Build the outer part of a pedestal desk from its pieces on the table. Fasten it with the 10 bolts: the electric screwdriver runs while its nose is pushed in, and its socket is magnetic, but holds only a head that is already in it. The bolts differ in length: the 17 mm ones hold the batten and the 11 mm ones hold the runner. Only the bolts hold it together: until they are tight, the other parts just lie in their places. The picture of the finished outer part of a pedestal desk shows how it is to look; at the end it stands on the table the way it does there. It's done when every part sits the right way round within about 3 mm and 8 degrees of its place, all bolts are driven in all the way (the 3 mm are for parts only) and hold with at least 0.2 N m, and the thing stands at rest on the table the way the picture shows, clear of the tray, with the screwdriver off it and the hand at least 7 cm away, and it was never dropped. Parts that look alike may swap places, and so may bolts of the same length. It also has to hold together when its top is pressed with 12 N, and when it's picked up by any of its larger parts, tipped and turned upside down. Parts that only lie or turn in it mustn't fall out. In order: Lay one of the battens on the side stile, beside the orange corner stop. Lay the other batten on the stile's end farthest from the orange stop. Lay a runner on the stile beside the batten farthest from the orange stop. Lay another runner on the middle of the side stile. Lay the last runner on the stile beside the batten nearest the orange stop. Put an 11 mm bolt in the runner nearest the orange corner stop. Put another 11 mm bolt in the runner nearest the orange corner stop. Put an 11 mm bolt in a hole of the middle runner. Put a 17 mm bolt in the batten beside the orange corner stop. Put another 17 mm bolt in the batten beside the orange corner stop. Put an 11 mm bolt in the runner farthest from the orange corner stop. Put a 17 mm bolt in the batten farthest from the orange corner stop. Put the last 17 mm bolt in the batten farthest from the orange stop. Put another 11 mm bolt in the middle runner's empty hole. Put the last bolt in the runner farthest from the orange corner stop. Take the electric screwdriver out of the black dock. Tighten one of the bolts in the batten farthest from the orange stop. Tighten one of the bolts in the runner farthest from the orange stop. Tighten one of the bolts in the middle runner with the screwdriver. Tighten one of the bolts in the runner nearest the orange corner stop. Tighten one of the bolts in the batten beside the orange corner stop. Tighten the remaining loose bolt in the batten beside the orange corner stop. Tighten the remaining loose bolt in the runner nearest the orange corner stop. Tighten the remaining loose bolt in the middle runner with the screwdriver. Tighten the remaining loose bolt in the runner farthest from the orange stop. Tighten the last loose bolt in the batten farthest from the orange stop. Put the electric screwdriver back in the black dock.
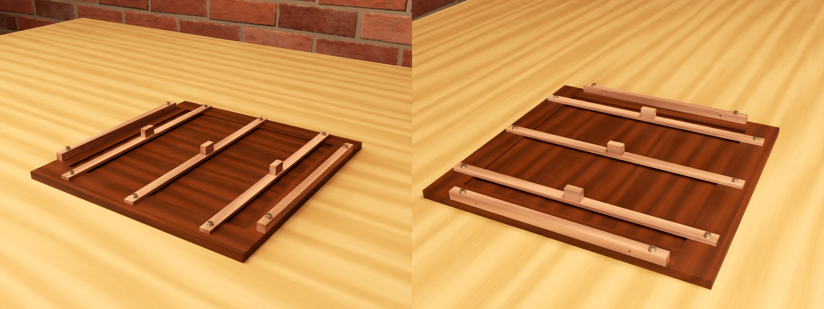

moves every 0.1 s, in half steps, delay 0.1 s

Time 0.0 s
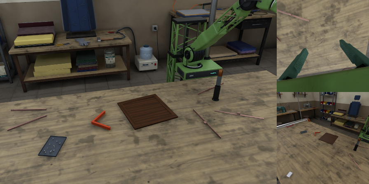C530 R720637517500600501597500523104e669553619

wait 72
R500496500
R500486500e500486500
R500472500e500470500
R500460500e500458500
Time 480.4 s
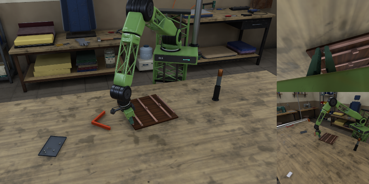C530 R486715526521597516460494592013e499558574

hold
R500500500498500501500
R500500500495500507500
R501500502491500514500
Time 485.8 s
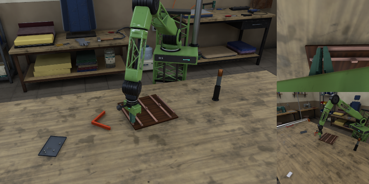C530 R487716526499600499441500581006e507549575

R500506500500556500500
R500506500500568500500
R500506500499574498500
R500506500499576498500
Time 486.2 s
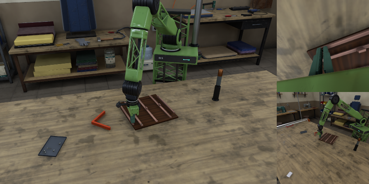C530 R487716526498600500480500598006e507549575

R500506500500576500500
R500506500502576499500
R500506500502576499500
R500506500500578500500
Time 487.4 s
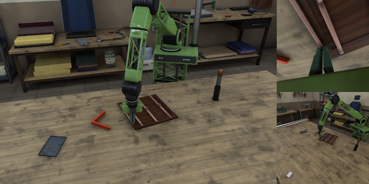C530 R486716526500600501599500511006e507550575

R500504500502578499500
R502504499499578498500
R500504500500576500500
R500504500500576500500
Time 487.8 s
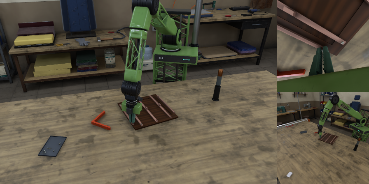C530 R486716526501600501590500456006e507550575

R500504500500576500500
R500506500499576498500
R501506502500576500500
R501504502500576500500
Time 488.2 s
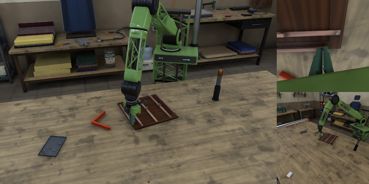C530 R486716526501600500553499415006e506550575

R501504502502576499500
R501504502500578497500
R500504500499578498500
R500504500500576500500
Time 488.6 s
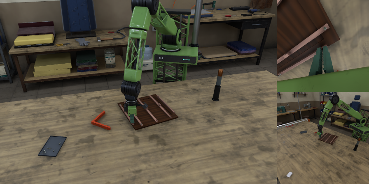C530 R486716526501600499500499400006e506550575

R500504500502576499500
R500504500500576500500
R500504500500576500500
R501502502500576500500
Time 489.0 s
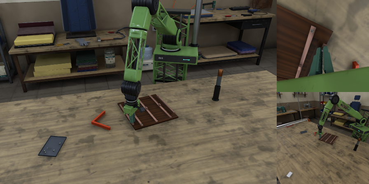C530 R486716526501600499447499415006e506550576

R501502502499576498500
R500500500499576498500
R500498500502576499500
R501496502502576499500
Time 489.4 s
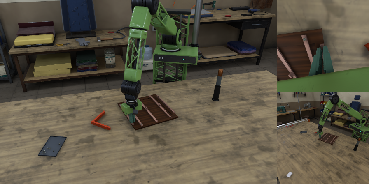C530 R486716526501600498410500456006e506549576

R501496502500574500500
R500498500500568500500
R500500500500558500500
R500500500500542500500
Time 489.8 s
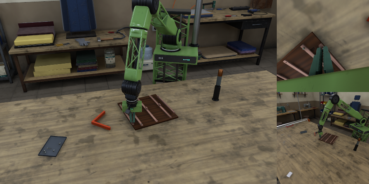C530 R487715526500600498400500507006e507549576

R500500500500526500500
R500500500500512500500
hold
hold
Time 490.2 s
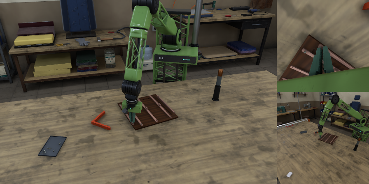C530 R487715526499600498403500523006e507549576

hold
hold
hold
hold
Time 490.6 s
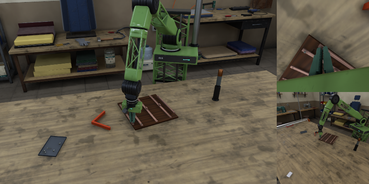C530 R487715526499600498403500523006e507549576

hold
hold
hold
R500502500
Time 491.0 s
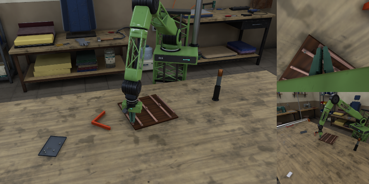C530 R487715526499600498403500523006e507549576

R500504500
R500504500
R500504500
hold
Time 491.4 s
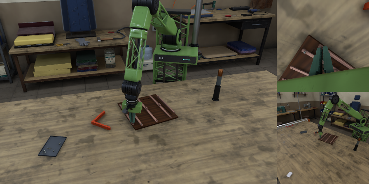C530 R487716526499600498403500523006e507549576

hold
hold
hold
hold
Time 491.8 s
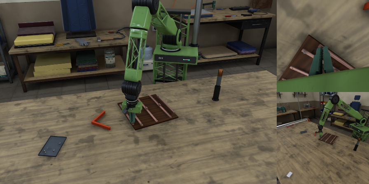C530 R487716526499600498403500523006e507549576

hold
hold
hold
hold
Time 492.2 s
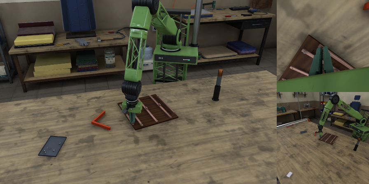C530 R487716526499600498403500523006e507549576

hold
hold
hold
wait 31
R500504500500492500500
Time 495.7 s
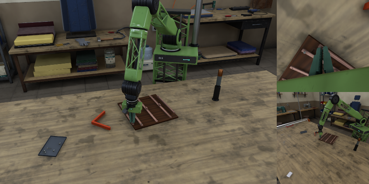C530 R487716526499600498403500523006e507549576

R500504500500482500500
R500502500500462500500
R500502500500440500500
R498502501501426502500
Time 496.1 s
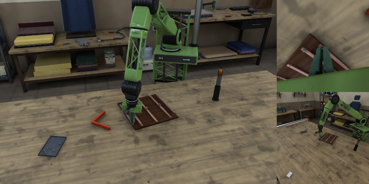C530 R487716526500600498400500509006e507549576

R498500501501422502500
R500500500500420500500
R500500500502420499500
R500500500500420500500
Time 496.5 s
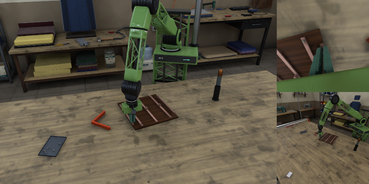C530 R486716526500600498411500454006e506549576

R500502500500420500500
R500500500500420500500
R500500500500418500500
R500500500500418500500
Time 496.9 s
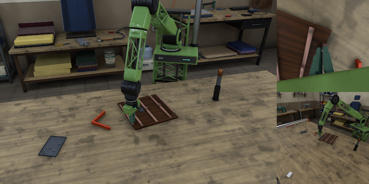C530 R486716526501600499452500412006e506549576

R500500500500416500500
R499502498501416502500
R499500498500416500500
R500500500500416500500
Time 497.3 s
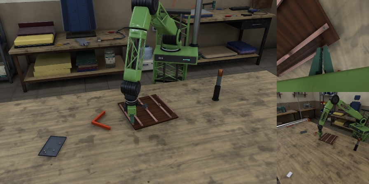C530 R486716526502600500512500401006e506550576

R500500500500416500500
R502500499500416500500
R500500500500414500500
R500500500498414501500
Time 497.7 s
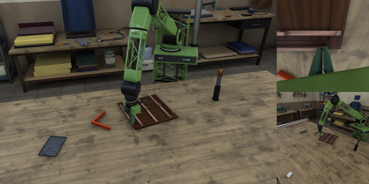C530 R486716526502600501568500427006e506550575

R500502500498416501500
R500500500501416502500
R500500500501416502500
R500500500500416500500
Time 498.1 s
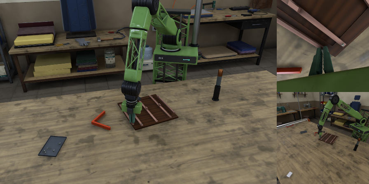C530 R486716526500600501598500481006e507550575

R500500500500416500500
R500500500500416500500
R500500500500416500500
R500500500500416500500
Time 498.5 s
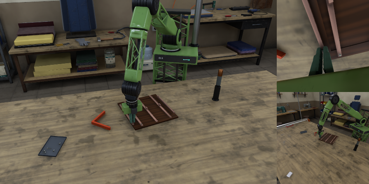C530 R486716526500600501591500542006e507550575

R500500500500416500500
R500500500501416502500
R500500500500416500500
R500500500500418500500
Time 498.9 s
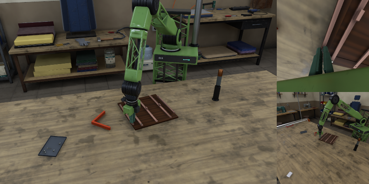C530 R486716526499600501549500587006e507550575

R498500501500420500500
R500500500500420500500
R500500500500420500500
R500500500500420500500
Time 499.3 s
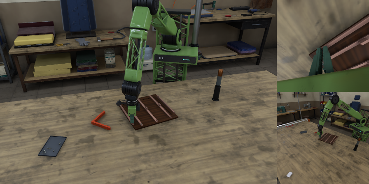C530 R486716526499600500491500600006e507549575

R500500500498422501500
R500500500498424501500
R501500502500428500500
R500500500500446500500
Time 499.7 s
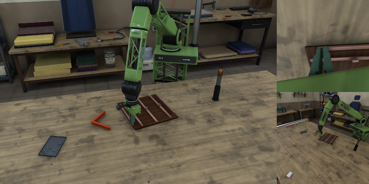C530 R486716526499600499437500578006e507549576

R500500500500466500500
R500502500
R500504500500496500500
hold
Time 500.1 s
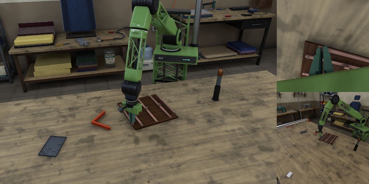C530 R486716526499600499418500557006e507549576

R501502502
hold
R500502503
hold
hold
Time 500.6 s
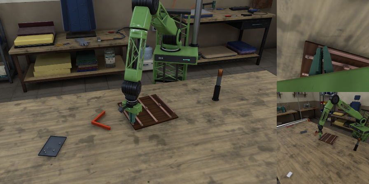C530 R486716526499600498418500557006e507549576

R498502501
hold
R500502500
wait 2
R501502502
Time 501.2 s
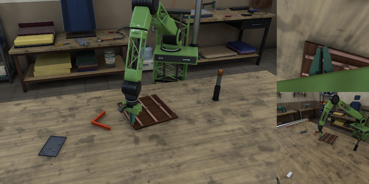C530 R486716526499600498418500557006e506549576

hold
hold
R500504500
hold
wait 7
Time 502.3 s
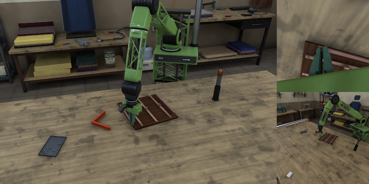C530 R486716526499600498418500557006e507549575

hold
hold
hold
hold
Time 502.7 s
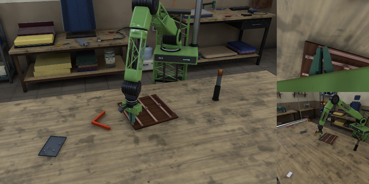C530 R486716526499600498418500557006e507549575

hold
hold
hold
hold
